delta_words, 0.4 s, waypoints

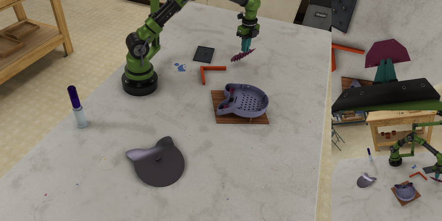R 403 701 1149, 7 100 -4, 89 -5 45, 4. Camera 811, 1 70 71, 100 -1 0

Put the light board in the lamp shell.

R left 12 up 9 near 54 tipaway 1 cw 25 tipleft 2 close 4
